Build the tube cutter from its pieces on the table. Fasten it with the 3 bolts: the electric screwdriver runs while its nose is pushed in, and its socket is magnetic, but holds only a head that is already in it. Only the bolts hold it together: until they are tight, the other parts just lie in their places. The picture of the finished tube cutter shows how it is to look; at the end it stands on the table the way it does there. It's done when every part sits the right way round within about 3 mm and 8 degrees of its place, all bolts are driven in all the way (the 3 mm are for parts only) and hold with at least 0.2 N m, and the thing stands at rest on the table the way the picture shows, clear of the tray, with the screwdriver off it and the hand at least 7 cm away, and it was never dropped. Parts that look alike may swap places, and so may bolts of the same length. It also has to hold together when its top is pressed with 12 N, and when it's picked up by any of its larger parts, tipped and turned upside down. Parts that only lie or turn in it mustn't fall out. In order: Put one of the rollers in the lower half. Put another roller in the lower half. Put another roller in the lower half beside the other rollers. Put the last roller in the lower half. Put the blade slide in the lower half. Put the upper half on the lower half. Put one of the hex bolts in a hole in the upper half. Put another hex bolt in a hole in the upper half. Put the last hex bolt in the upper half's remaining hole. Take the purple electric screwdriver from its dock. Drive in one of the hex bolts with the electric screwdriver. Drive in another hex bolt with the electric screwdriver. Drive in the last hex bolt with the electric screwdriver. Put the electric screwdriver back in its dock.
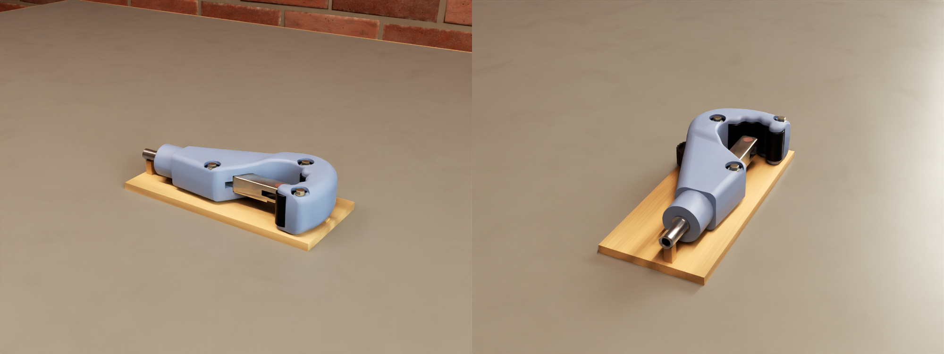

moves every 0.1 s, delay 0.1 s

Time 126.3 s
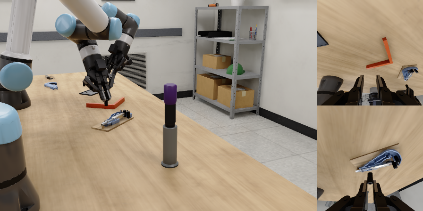C516 R452572529536582456577501564012 L443566603465582454579500439028

R537504526499491499500
R528512519500493498500
R518516512
R507515504501498499500
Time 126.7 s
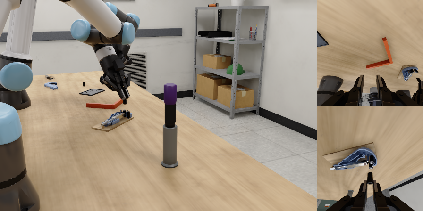C516 R467575539542581459569501572012 L443566603465582454579500439028

R501511500
hold
hold
R500500500
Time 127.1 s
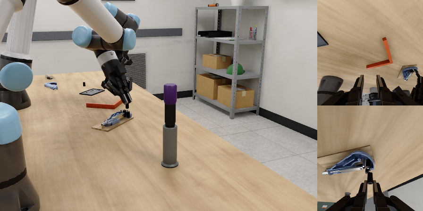C516 R468578540543581460568500573012 L443566603465582454579500439028

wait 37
R500500500500500501500
R500502499502500502500
R500503499503500502500
R499503499502500502500
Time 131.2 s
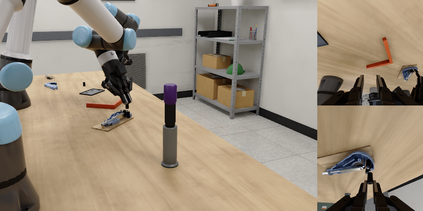C516 R468579540542582461568500573012 L443566603465582454579500439028

R499503499
R500503499
R501503500
R501503500
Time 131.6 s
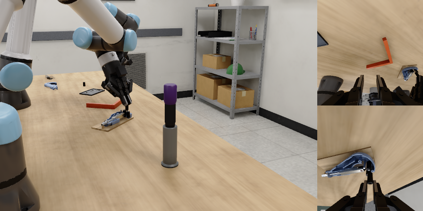C516 R468580539540584463568500573012 L443566603465582454579500439028

R501505500
R500505500
R500504500
R500504500
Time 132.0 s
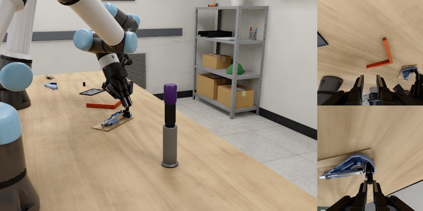C516 R468582539540584463568500573012 L443566603465582454579500439028

R500504500
R500504499
R500504499
R500505500
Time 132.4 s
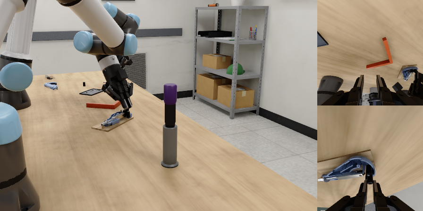C516 R468583539540584463568500573012 L443566603465582454579500439028

R499505500
hold
hold
hold
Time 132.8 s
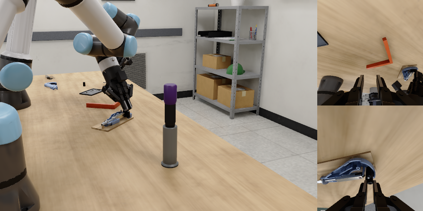C516 R468585539540583463568500573012 L443566603465582454579500439028

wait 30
R500501500500500500515
R500501500500500500506
hold
hold
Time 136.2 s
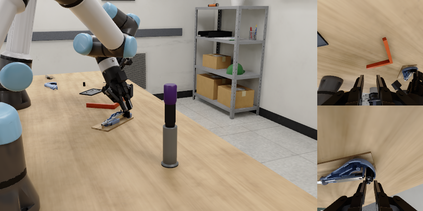C516 R468585539540583463568500573017 L443566603465582454579500439028

hold
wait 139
R500498500 L500498500
R500493500 L500494500
R500486498 L498490504500499500500
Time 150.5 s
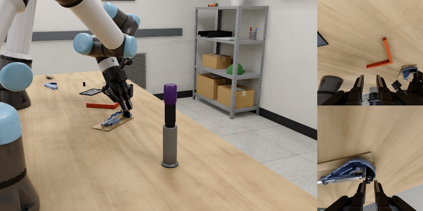C516 R468585539540583463568500573018 L443565603465582454579500439028

R503478492501500501500 L493491512500498500500
R507473484502501501500 L488495522500495500500
R511469473505504502500 L481500532499490499500
R514468465507505504510 L476503538499485498500
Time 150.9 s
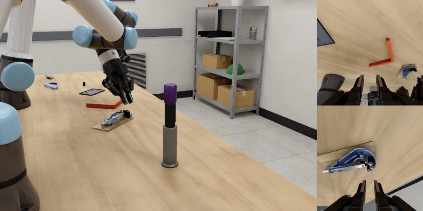C516 R469576536540584464568499573018 L440562608468582453582499443028

R516469463508505505500 L474505540498484498500
R517471461507506505500 L473505541498483498500
R515473460507506504500 L475507540498483498500
R514473459507506504500 L476508540497484499500
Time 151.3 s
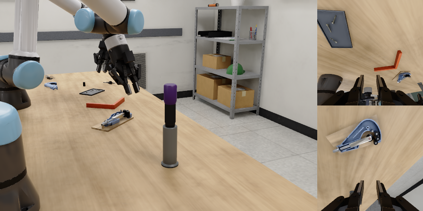C516 R476562520531590471574495567028 L428564626483581444593495464028

R515473459507506505500 L475509541496485500500
R516471459506507505500 L474509542495484500500
R516471459506507505500 L475510542494484500500
R515471459506506505500 L476511542494484500500
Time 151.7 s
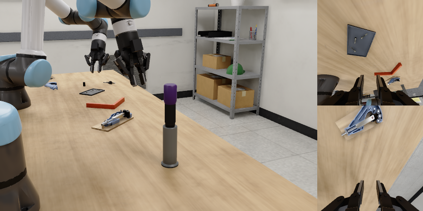C516 R483550501523595479581493559028 L417567644499577437599492489028

R514472460506506506500 L474510541493485501500
R514473461506506506500 L472509539492486501500
R515473460505506505500 L472510539491486501500
R516472459505507505500 L474513541491485501500
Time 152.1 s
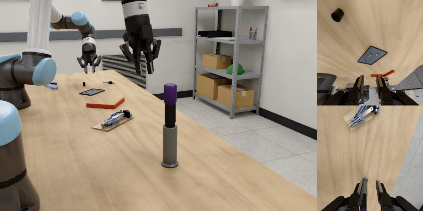C516 R489538484513598488586494551028 L405572662515570430599493514028

R516473461505507506500 L477518539490486502500
R515475465505506506500 L480522533491489502500
R514478469504505505500 L485524526493492501500
R511482474503504504500 L490521517496495501500
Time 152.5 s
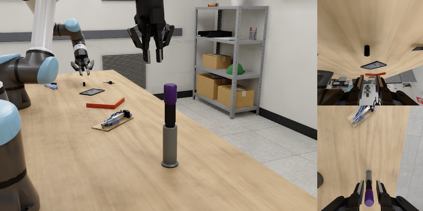C516 R496526466505600497591497542028 L395579679528560425594498534028

R507488483501503503500 L495516507
R504492491500502502500 L498510502
L500505500
L500502499500500500500
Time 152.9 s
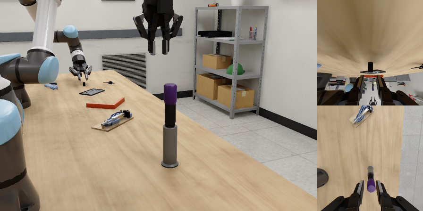C516 R499520458500600500593500537028 L392586684531557424592500539028

R500500500
hold
hold
hold
hold
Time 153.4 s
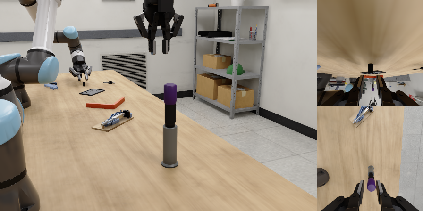C516 R499520458500600500593500537028 L392587684531557424592500539028

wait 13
L500501501
L500503501
L500506501
L500510501
L500510501
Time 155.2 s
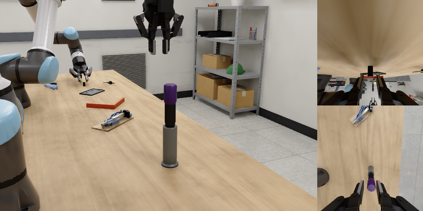C516 R499520458500600500593500537028 L392589684531557424592500539028

L500508501
L500505500
L500503500
hold
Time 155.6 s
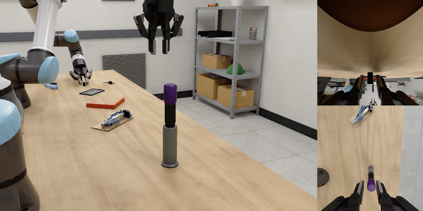C516 R499520458500600500593500537028 L392592684531557424592500539028

hold
L500500500500500500472
hold
hold
hold
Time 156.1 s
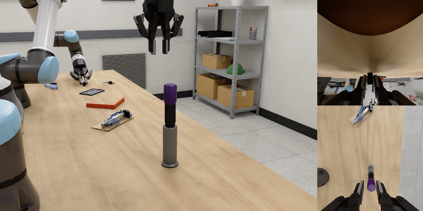C516 R499520458500600500593500537028 L392592684531557424592500539012

hold
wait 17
L500499500501500500500
L500497500503500501500
L500495500505500502500
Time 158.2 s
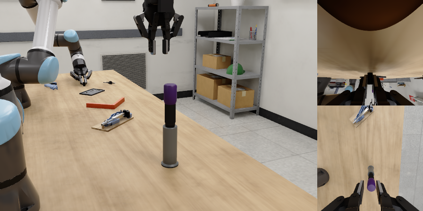C516 R499520458500600500593500537028 L392592684531558425592500539012

L500495499509500504500
L501497499514500506500
L501497499517500507500
L501497498517500507500
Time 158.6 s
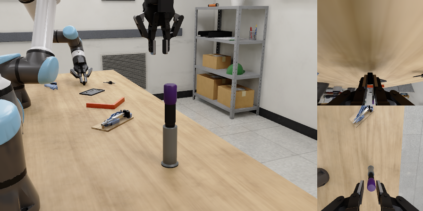C516 R499520458500600500593500537028 L392590684527571435592500539012

L501497497517500507500
L500497497517500507500
L500497498517500507500
L500497499516500507500
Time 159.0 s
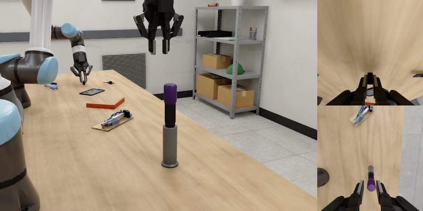C516 R499520458500600500593500537028 L392589683519587455592500539012

L501498499516500507500
L502499498517500507500
L502499498517500507500
L501499498517500507500
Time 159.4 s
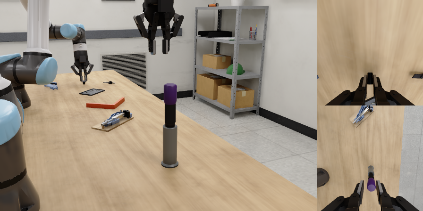C516 R499520458500600500593500537028 L393588682509597479592500539012

L501500497516501507500
L501500497517501507500
L501502498516500507500
L501502498516500507500
